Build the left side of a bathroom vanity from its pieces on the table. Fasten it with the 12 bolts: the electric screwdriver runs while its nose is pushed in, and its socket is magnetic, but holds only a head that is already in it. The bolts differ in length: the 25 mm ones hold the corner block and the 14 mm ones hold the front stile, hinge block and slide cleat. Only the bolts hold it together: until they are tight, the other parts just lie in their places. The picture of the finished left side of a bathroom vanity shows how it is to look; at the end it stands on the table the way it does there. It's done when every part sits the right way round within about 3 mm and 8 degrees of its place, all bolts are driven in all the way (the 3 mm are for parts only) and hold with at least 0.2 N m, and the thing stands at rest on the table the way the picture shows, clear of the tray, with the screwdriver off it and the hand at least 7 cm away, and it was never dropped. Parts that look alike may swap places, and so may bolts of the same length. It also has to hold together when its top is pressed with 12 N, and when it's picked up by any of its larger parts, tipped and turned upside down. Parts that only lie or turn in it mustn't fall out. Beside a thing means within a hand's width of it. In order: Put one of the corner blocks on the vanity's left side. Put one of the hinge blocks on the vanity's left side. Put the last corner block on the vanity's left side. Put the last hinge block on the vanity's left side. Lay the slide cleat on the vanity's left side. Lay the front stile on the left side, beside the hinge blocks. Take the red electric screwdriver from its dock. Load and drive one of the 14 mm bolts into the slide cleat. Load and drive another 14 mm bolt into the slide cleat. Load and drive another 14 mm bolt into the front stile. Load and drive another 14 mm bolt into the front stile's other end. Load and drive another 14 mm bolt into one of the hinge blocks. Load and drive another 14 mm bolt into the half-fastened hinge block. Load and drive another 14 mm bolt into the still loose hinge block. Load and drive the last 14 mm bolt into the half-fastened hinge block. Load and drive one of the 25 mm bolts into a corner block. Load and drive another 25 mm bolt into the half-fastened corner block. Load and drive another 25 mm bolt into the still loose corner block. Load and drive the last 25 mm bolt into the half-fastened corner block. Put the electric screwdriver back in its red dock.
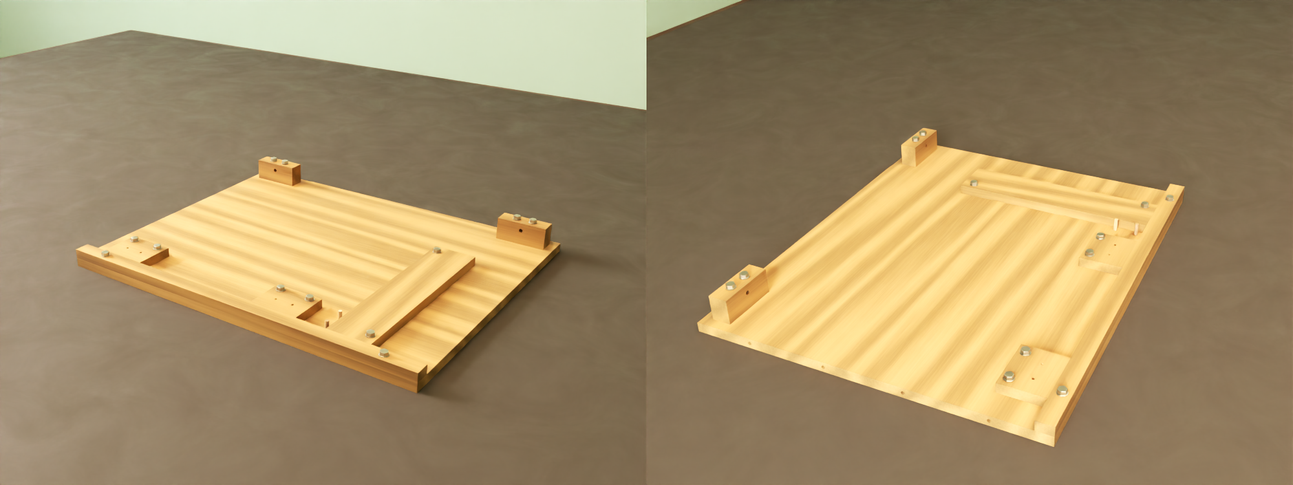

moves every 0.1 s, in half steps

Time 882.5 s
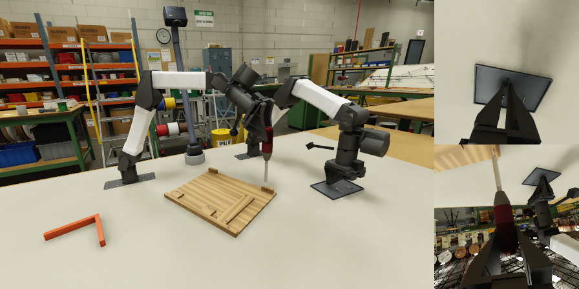C519 R538550397564557448560505580035 L596597409499600500594501535010

R513454489 L503512503
R514456491 L503512501
R515454493 L500510500
R513452489 L501510504
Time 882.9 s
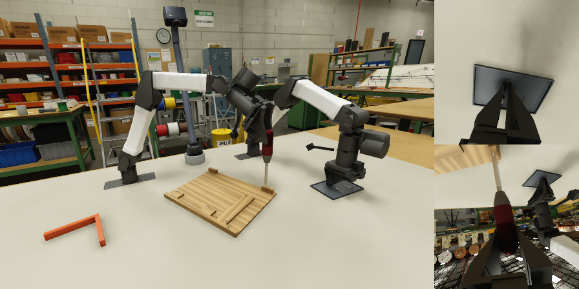C519 R539552397564557448560505580035 L596599408499600500594501535010

R514452491 L501510504
R517452501 L499510503503498501490
R514454497
R510458499497502484500 L501510502
